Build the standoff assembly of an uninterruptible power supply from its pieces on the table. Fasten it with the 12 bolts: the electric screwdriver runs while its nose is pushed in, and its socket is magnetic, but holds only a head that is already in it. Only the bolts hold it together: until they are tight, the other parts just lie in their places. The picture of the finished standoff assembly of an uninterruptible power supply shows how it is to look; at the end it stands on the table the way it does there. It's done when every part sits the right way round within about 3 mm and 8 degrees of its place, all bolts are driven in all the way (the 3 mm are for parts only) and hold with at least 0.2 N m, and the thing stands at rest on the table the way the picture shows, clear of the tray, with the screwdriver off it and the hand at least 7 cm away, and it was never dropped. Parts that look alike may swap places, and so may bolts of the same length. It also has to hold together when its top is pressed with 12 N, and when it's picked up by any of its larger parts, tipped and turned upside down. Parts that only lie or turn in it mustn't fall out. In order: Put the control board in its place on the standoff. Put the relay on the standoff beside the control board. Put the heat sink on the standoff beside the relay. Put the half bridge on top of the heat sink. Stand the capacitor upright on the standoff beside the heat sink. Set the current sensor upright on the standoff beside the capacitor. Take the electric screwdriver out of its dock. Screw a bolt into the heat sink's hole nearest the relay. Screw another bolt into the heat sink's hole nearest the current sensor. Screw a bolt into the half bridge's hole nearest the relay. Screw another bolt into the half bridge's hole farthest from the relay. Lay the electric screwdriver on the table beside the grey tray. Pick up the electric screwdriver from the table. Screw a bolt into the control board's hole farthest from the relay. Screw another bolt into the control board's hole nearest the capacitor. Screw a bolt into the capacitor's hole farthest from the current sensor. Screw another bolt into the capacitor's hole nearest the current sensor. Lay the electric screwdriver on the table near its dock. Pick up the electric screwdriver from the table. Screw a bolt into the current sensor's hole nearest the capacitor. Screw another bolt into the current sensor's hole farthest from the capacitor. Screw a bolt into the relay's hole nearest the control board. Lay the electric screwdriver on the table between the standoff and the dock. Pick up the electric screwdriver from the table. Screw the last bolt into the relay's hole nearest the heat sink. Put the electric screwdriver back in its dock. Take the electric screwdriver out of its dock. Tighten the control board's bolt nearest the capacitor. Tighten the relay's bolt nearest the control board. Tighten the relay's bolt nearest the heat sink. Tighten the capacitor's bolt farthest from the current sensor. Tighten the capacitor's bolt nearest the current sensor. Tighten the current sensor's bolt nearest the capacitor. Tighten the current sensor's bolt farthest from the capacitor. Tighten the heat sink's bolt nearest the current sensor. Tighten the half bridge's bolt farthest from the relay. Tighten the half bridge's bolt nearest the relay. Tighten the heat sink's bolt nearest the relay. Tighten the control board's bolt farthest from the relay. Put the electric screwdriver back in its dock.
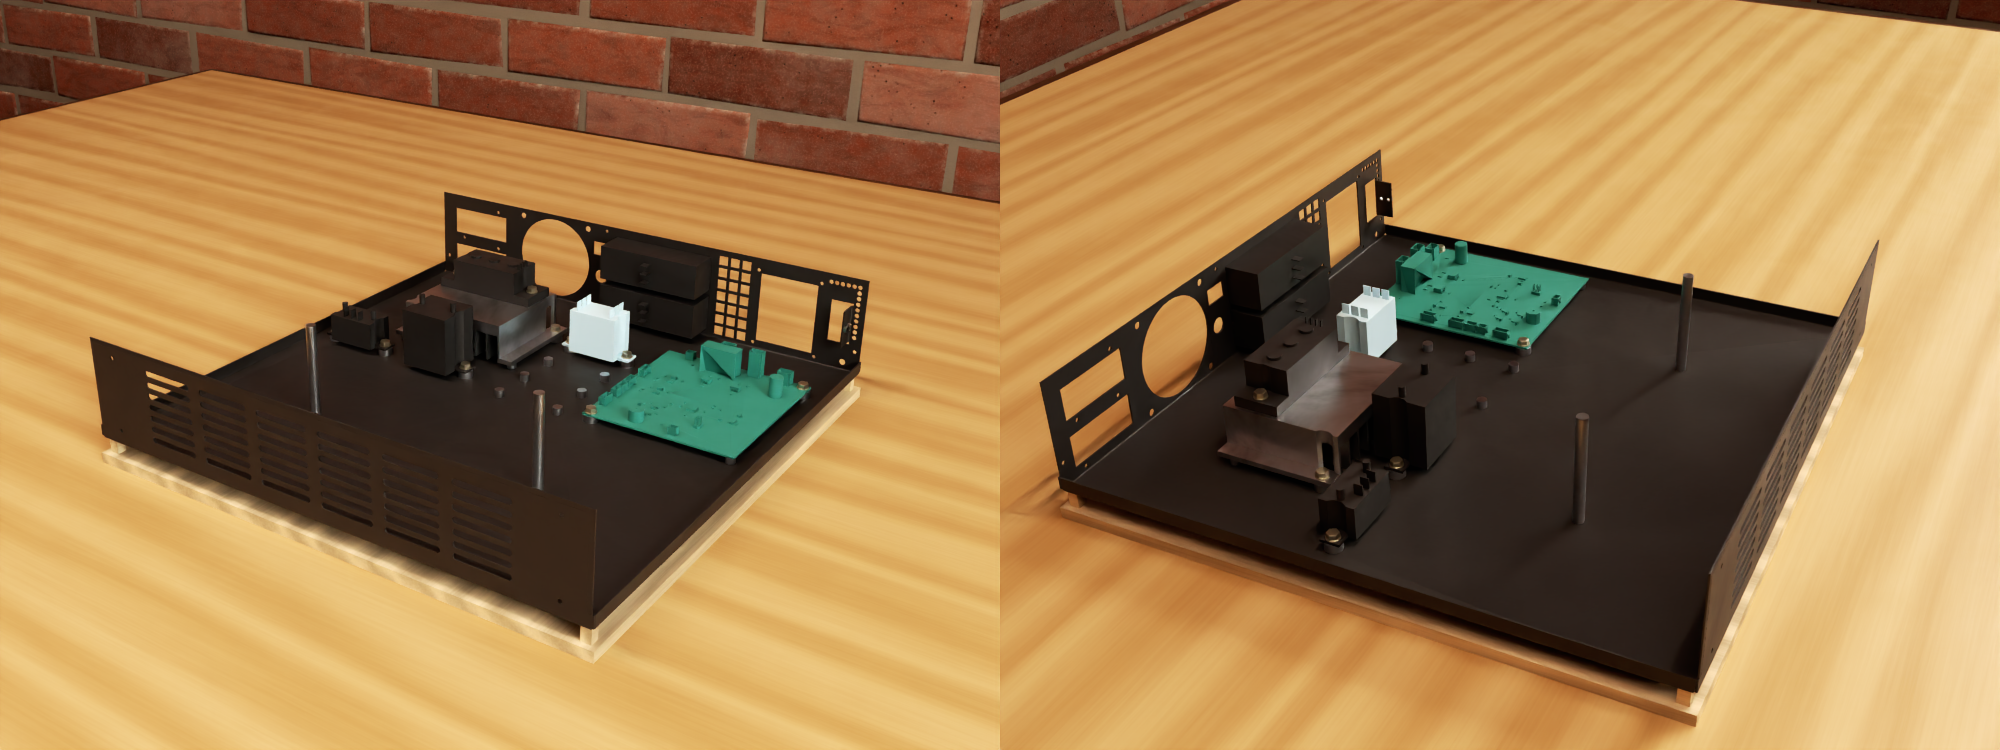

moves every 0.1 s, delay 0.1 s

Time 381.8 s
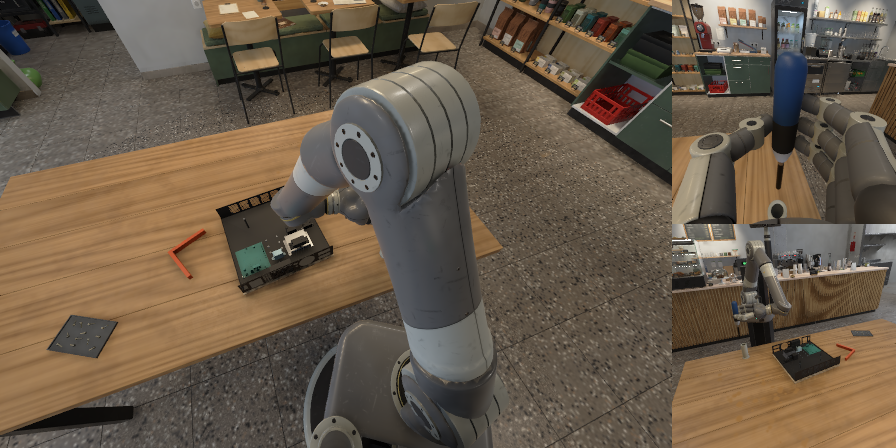C556 R545625355599506513513502401026t500476675i530526677m500525677r470524678e514540302 E512556

R519500499500504500500 B500500454
R517499499500504500500 B500500445
R516499498500504500500 B500500438
R515499498500504500500 B500500432
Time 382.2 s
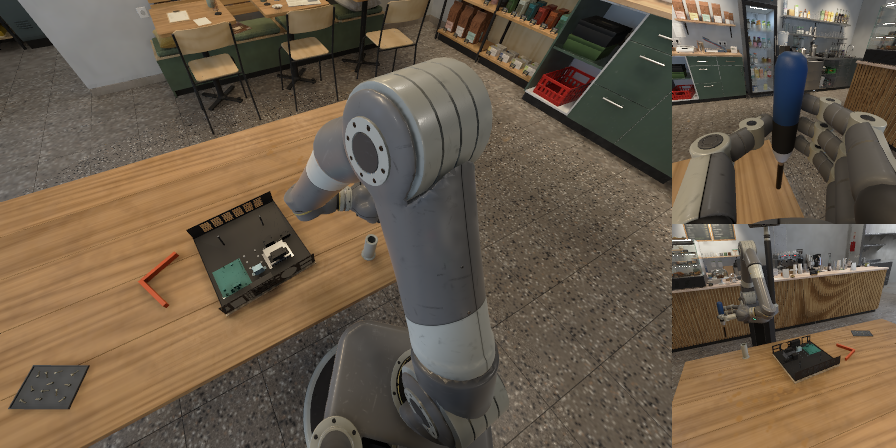C556 R552625355600506507507502400026t500476675i530526677m500525677r470524678e516540302 E512556

R513499498500503500500 B500500427
R510499499500502500500 B500500423
R507500499500502500500 B500500422
R505500499 B500500422
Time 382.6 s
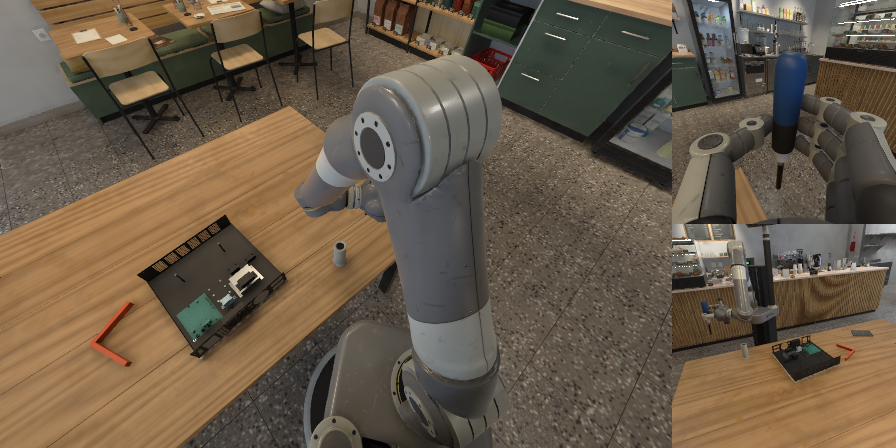C556 R557625354600506502502502400026t500476675i530526677m500525677r470524678e517540303 E512556

B500500423
R500499499 B500500426
R497499500 B500500430
R494499500500499500500t500523491 B500500435
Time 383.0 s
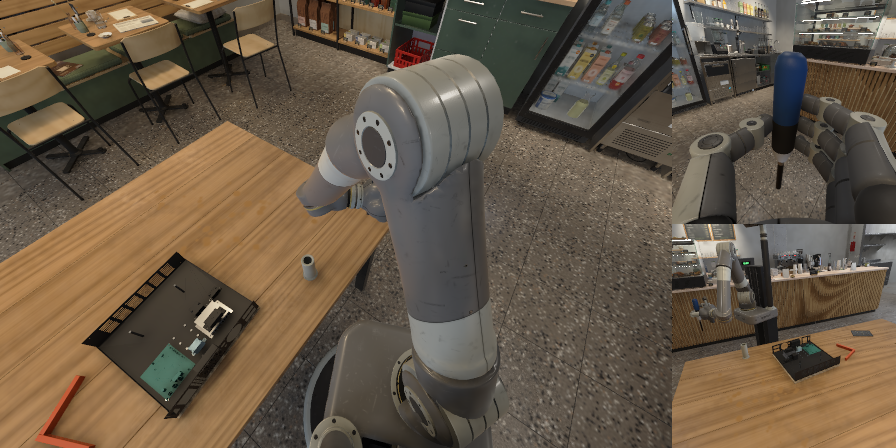C556 R558625354600506501501502400026t500476675i530526677m500525677r470524678e519540304 E512556

R492499501500498500500 B500500443
R489499501500497500500 B500500451
R486499501500496500500 B500500460
R485500501500496500500 B500500470
